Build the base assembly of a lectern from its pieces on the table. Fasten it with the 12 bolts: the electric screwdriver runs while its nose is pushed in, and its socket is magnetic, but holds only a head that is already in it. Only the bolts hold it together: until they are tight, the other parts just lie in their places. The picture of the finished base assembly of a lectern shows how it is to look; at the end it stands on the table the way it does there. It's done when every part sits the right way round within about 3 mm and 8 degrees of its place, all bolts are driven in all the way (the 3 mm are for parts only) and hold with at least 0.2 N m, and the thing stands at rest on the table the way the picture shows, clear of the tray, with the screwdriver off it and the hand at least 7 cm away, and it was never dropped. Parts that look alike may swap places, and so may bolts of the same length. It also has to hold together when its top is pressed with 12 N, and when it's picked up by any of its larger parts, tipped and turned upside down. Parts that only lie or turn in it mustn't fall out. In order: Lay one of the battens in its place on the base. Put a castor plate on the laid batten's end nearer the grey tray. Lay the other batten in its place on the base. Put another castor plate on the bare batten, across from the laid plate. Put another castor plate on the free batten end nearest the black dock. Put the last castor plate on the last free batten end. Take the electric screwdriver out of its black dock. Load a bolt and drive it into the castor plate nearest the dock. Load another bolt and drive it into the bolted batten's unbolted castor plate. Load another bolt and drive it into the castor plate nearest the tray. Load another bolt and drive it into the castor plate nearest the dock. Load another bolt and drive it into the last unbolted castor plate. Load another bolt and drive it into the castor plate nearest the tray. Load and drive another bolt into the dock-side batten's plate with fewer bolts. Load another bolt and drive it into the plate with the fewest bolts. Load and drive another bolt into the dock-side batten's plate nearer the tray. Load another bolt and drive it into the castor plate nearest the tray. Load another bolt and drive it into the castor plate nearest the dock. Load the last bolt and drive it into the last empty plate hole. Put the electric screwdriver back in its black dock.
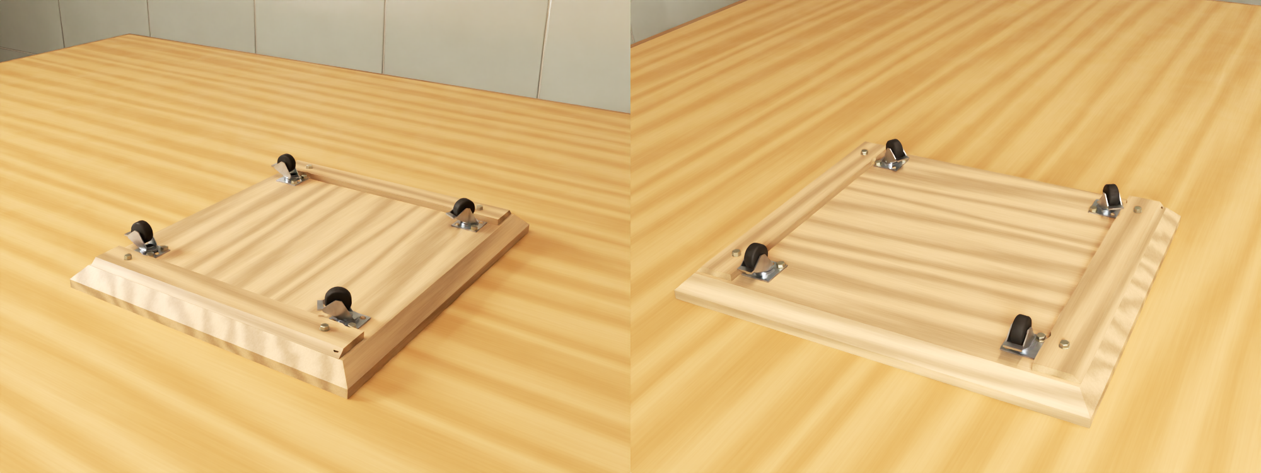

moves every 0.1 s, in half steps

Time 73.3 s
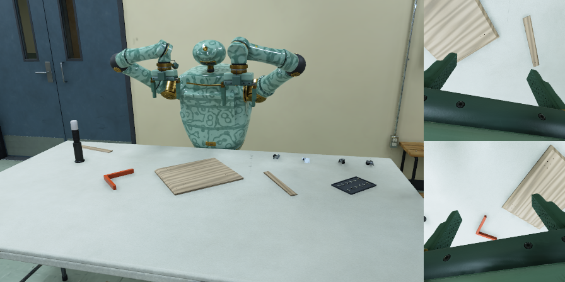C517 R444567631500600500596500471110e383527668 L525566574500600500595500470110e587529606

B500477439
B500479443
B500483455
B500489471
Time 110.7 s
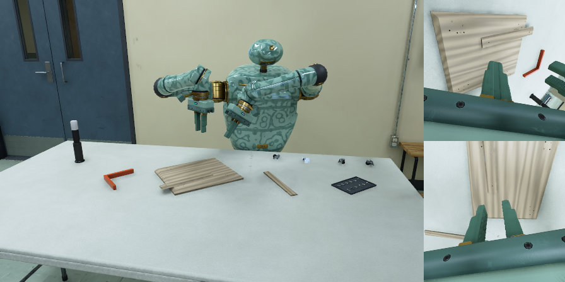C517 R487590568497600500433498574025e444553622 L512599575448582476421443477000e611540604

hold
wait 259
B499497500
B497489500
B494479500
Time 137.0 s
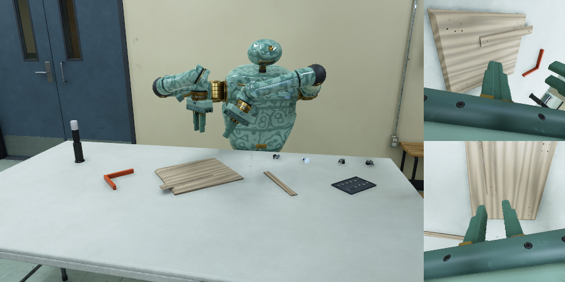C517 R484590568497600500433498574025e442553623 L510599576448582476421443477000e609540604

B492470499
B490463499
B489460499
B489461499
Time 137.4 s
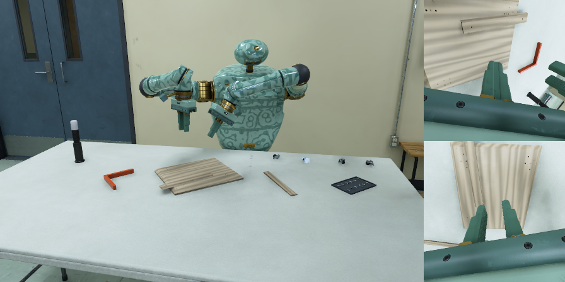C517 R467590573498600500433498575025e426553627 L493599580448582476421443477000e593540607

B490466499
B493473499
B496484500
hold
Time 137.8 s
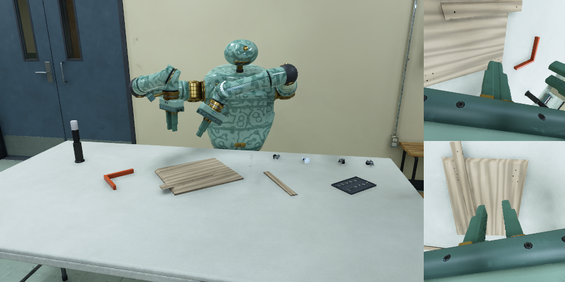C517 R457590575498600500433499575025e415553630 L483600582448582476421443478000e582540610

hold
hold
hold
hold
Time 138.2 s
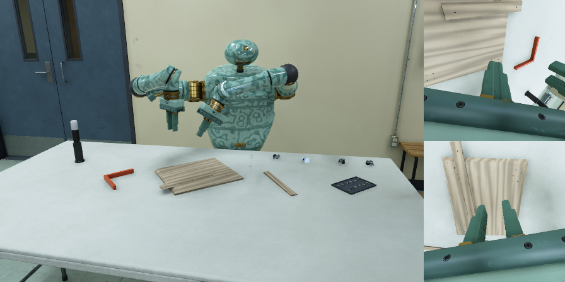C517 R457590575498600500433498575025e415553630 L483599582448582476421443478000e582540610

hold
hold
hold
hold
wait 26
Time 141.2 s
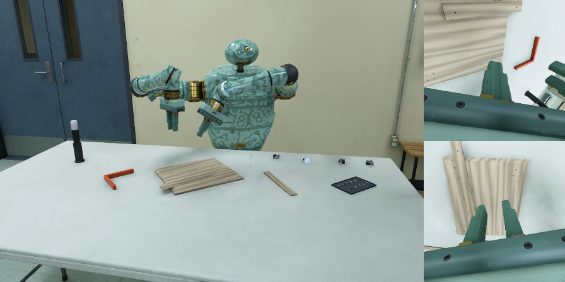C517 R458590575497600500433498575025e415553630 L483599582448582476421443478000e582540610

R501504498 L500502500
R503512492500502500500 L501510496500498500500
R502526482500504500500 L502520488499494502500
R503538469500504500500 L504530482499490504500
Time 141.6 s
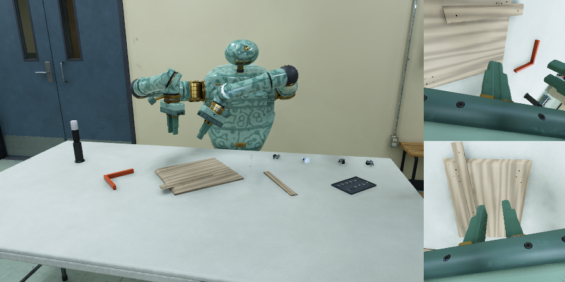C517 R458594572498600500435498576025e416554628 L484603580448581474422442475000e581541610

R503554456499506497519 L504542478499486504500
R506570449499508497500 L503554474499482504500
R506582443498510499500 L502560471499482504500
R508586439498510499500 L505560470497482503500
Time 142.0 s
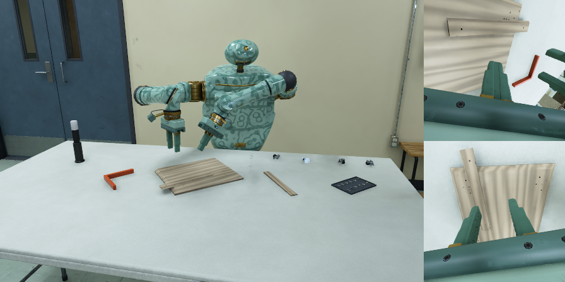C517 R459610560499600501440499580044e420561622 L484615574449580468427440466000e580547608

R509586441498510499500 L508558473497484503500
R507582452498508499500 L508556479499488504500
R505572463498506499500 L505550487499490504500
R503560474498504499500 L503540492
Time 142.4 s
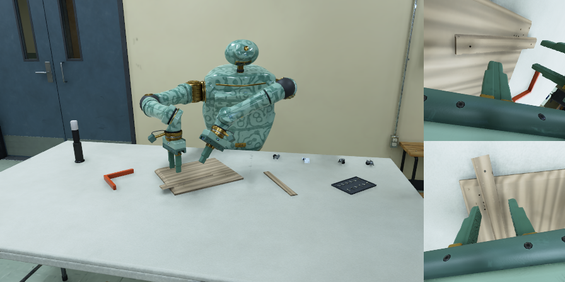C517 R461625551500600501444499583044e428570615 L486625570450578463431438461000e578554607

R502546484498504499500 L501528498
R501530492 L500518500
R501518496 L500512500
L500506500
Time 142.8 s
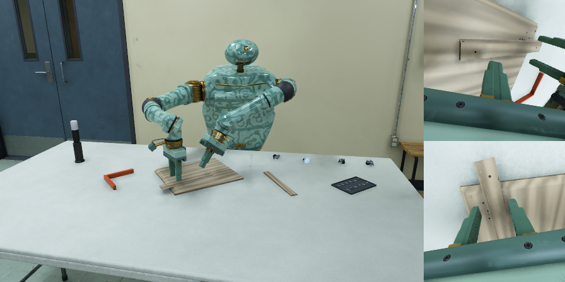C517 R461633549500600501445500584044e430574614 L486630570451578462432438461000e577558607

hold
hold
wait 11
L500498500500498500500
hold
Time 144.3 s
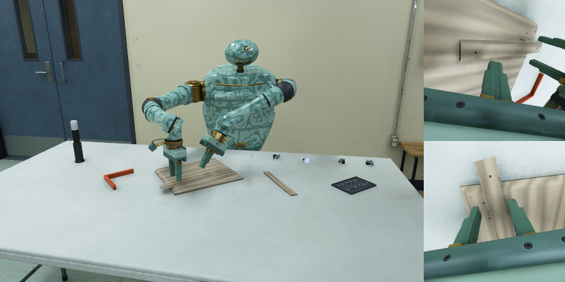C517 R461633549500600500445500584044e430574614 L486630569451578462432438461000e577558607

hold
hold
L501500503
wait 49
R499500502 L500500500
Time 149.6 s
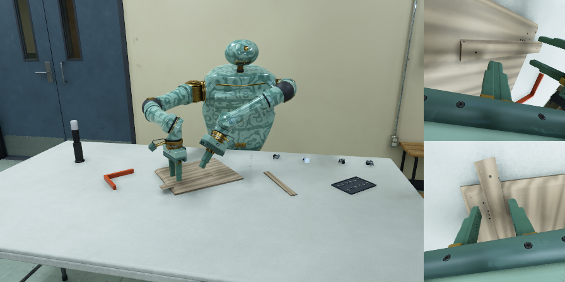C517 R461633549500600500445500584044e430574614 L486631570451578462432438460000e577558607

R499504502 L500504500e495496502
R497508501501500503500 L502508501
R497510501 L502508501
R499510502 L502510501
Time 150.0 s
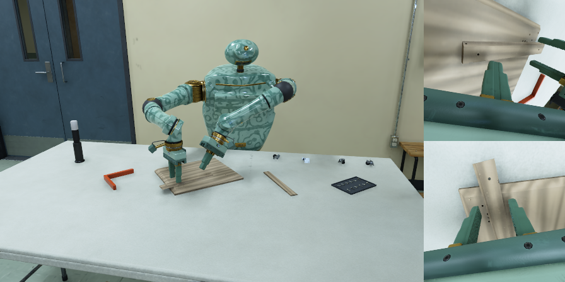C517 R461635549499600501445499584044e431575614 L486632569451578462432438460000e576558607

R500510500 L500510500499500497500
R500508500 L501510503
R501508503 L503510503
R501508503 L502508501
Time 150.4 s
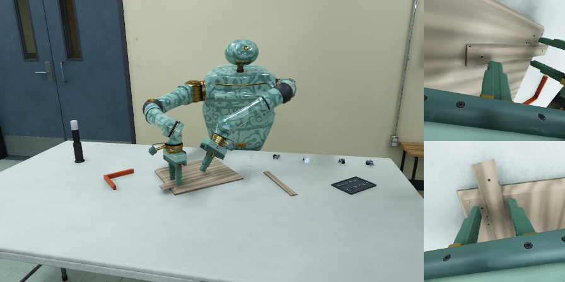C517 R461637549499600501445499584044e431576614 L486635570452579462431439461000e576559607

R500508500
R500506500
R502504501
R502504501
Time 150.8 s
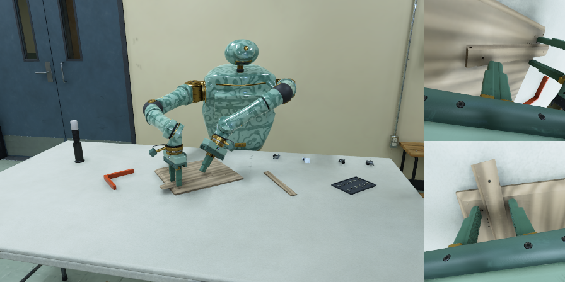C517 R461639549499600501445499584044e431577614 L486635569452579461431439461000e576560607

R499504502
R499504502
R499502502 L501498503
R500498500
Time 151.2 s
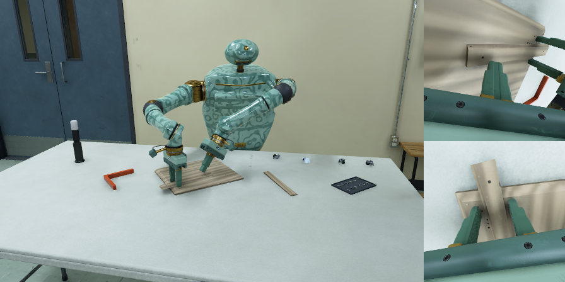C517 R461639549499600501445499584044e431577614 L486635570452579461431439461000e576560607

L500500500
hold
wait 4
R499498502
L500502500
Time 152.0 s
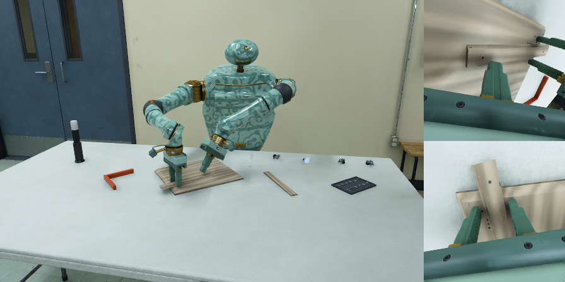C517 R461639548499600501445499584044e431577614 L486635569452579461431439461000e576560607

L500504500
L500508500
L501508503
hold
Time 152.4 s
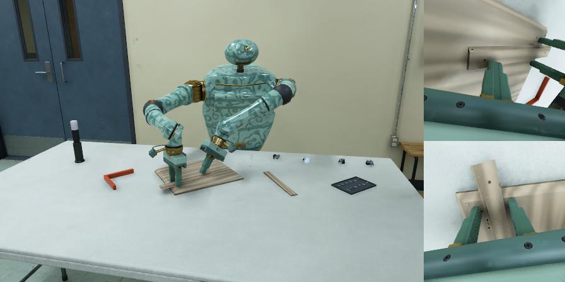C517 R461639549499600501445499584044e431577614 L486637569452579461431439461000e575561607

L499504504
L499504504
hold
L498504506
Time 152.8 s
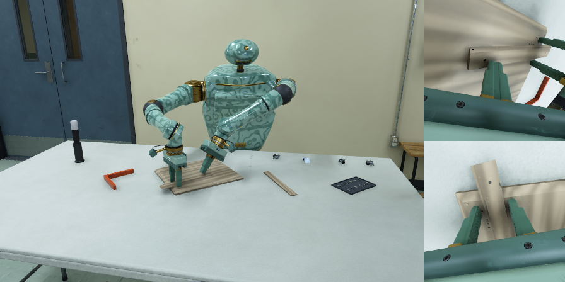C517 R461639549499600501445499584044e431577614 L486637569452578461432438461000e575561607

R499500502500500500495
hold
R500498500500500500495
hold
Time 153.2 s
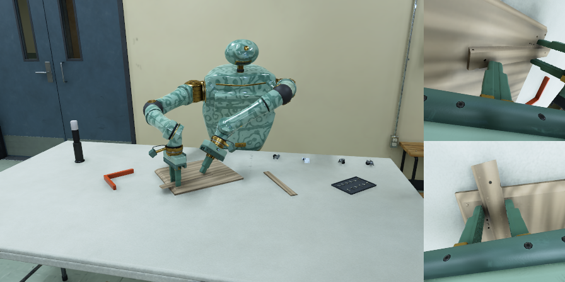C517 R461639549499600501445499584034e431577614 L486637570452578461432438461000e575561607

R500498500500500500495
hold
R499498502500500500495
hold
hold
hold
R502498501
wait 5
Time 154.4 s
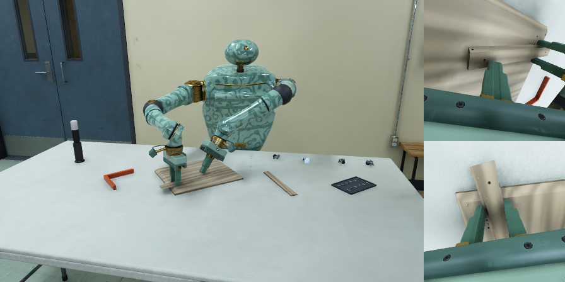C517 R461639549499600501445499584030e431577614 L486637570452578461432438461000e575561607

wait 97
L499500502
L499492502
R502492501 L499474502
R503484503500498500500 L499454502
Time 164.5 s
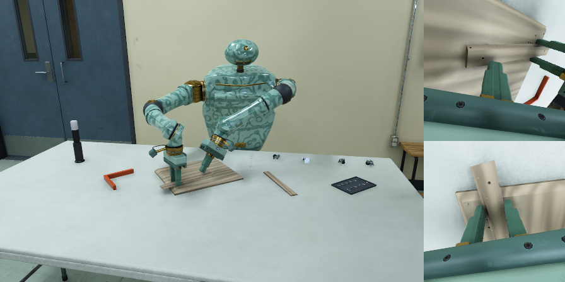C517 R461639549499600501445499584030e431577614 L486634570452579461431439461000e576559607

R509474510500492500500 L499436502
R518464515500482500500 L502422501
R534456523500470500500 L513422500501500498500e517446506
R550454531502460501500 L525430503503500497500
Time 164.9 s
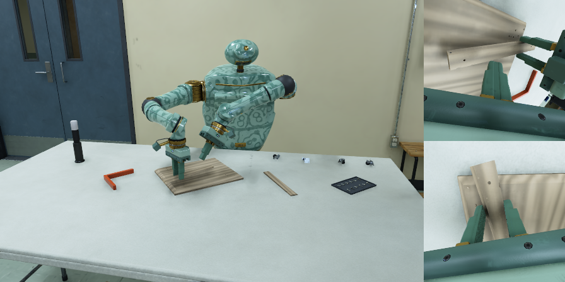C517 R465632552499600500435499576030e430573614 L487619570452579461431439461000e579550608

R566458540502448501500 L542444503504500495500
R579466546502438501500 L561460501505500493500
R585476553501434503500 L583478501508500490500
R591482555501432503500 L599492503511500487500
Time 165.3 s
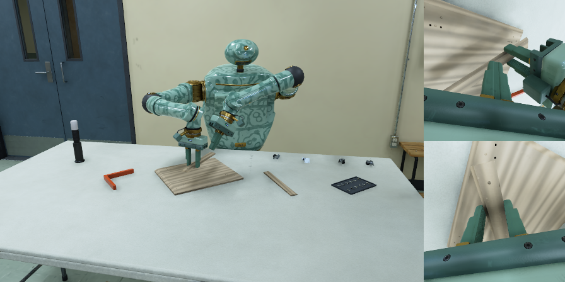C517 R478625560497600500412498547030e431568613 L497611570455582463429443459000e590542609

R597492555501430503500 L611502505512500485500
R599500556501430503500 L618506505512500485500e579480510
R595508554501434503500e546498474 L618508505512500485500
R588514552501438503500 L616510509512500485500e575488515
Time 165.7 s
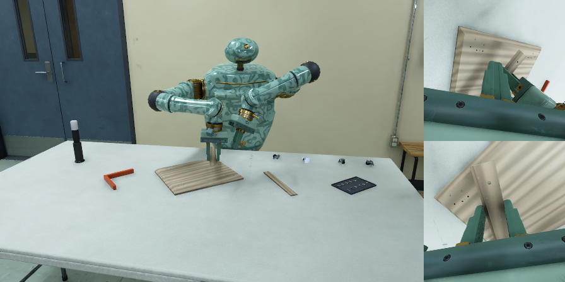C517 R501624574495600498401494491030e440565609 L523610571465589471424455454000e607538611

R574530542503446503500 L617518507513500483500
R563530532501456503500 L614506504513502483500
R545536527500468500500 L614508508513500483500
R528534517500480500500 L615506506511500483500
